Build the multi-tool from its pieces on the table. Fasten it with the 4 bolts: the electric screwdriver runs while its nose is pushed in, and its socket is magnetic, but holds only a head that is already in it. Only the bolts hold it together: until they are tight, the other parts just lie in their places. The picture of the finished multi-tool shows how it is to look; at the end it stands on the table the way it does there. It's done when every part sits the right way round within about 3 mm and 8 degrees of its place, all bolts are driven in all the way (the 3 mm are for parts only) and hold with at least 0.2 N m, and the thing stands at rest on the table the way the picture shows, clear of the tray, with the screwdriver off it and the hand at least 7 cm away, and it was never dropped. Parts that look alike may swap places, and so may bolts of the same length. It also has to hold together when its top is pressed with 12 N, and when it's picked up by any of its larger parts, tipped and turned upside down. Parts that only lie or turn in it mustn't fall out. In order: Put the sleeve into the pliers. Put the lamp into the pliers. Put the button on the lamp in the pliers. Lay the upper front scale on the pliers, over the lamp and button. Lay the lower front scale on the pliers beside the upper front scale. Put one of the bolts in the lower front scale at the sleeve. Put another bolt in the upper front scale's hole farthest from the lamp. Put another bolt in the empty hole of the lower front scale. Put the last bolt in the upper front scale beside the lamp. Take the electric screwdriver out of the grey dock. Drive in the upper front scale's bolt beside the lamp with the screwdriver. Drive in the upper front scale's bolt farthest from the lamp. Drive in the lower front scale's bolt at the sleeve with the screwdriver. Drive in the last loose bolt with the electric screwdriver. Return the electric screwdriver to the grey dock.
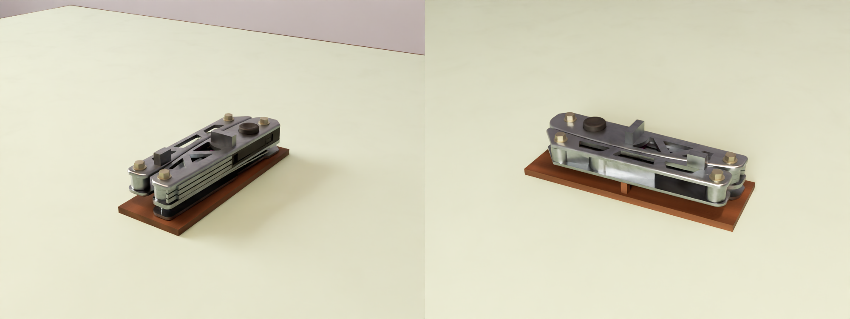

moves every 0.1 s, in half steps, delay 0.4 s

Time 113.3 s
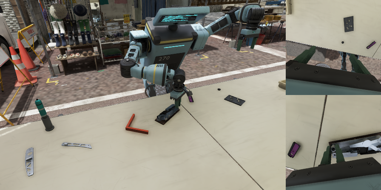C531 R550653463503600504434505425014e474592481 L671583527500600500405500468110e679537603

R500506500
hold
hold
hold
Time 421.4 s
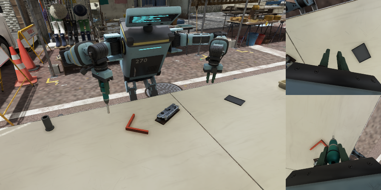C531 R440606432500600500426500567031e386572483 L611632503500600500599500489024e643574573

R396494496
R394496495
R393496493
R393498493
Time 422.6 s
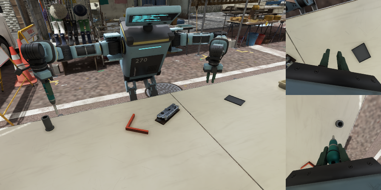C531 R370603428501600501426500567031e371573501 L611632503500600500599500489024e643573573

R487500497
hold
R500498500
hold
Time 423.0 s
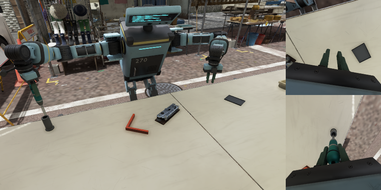C531 R357603428500600501426500567031e372573499 L611632503500600500599500488024e643573573

hold
hold
hold
hold
hold
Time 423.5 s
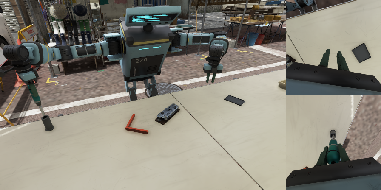C531 R357604427500600501426500567031e372573499 L611632503500600500599500489024e643573573

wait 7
R501502498
R501506498
R503510500
R502516501
R499522502
R499530502
R500536500
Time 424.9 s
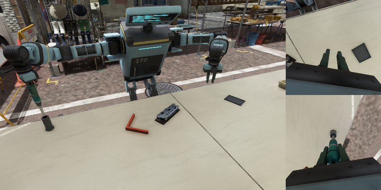C531 R357605427500600501426500567031e372573499 L611632503500600500599500489024e643573573

R500542500
R500544500
R500540500
R500532500
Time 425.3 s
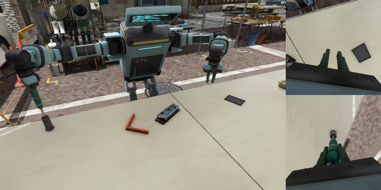C531 R357611427500600501426500567031e371575501 L611632503500600500599500488024e643573573

R500524500
R500518500
R500512500
R500510500
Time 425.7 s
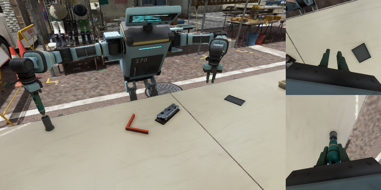C531 R357620427500600501426500567031e370577502 L611632503500600500599500489024e643573573

R500508500
R500506500
R502506501
R502506501
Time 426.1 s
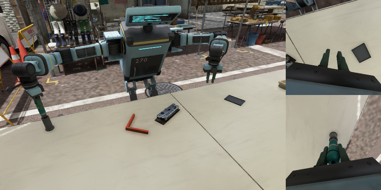C531 R357624427500600501426500567031e370577503 L611632503500600500599500489024e643573573

hold
R500500500
hold
hold
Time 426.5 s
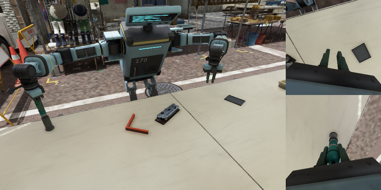C531 R357626427500600501426500567031e370578503 L611632503500600500599500489024e643573573

hold
hold
R500500500500500500515
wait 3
R500498500
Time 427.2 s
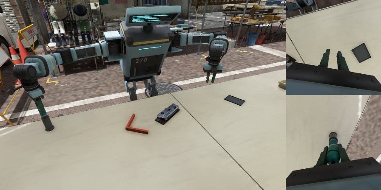C531 R357627427500600501426499567031e370578503 L611632503500600500599500489024e643573573

R500494500
R500488500
R500478500
R500466500
R500454500
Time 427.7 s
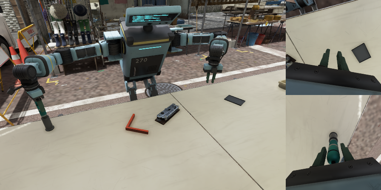C531 R357626427500600501426499567046e370577503 L611632503500600500599500489024e643573573

R500448500
R498444499
R498446499
R500456500
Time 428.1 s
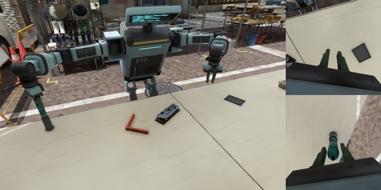C531 R357620427500600501426500567046e370576502 L611632503500600500599500489024e643573573

R502468501
R502478501
R501488498
R500494500
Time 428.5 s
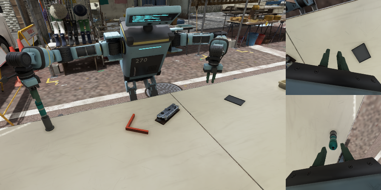C531 R357609427500600501426500567046e372574499 L611632503500600500599500489024e643573573

hold
hold
hold
hold
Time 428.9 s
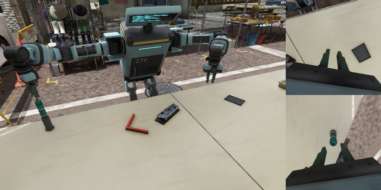C531 R357604427500600501426500567046e373573499 L611632503500600500599500489024e643573573

hold
hold
hold
hold
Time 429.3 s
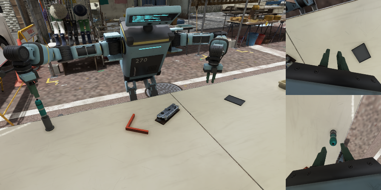C531 R357604427500600501426500567046e373573499 L611632503500600500599500488024e643573573

hold
hold
hold
hold
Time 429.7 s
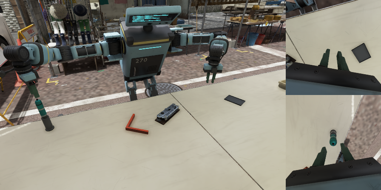C531 R357604427500600501426500567046e373573499 L611632503500600500599500489024e643573573

done
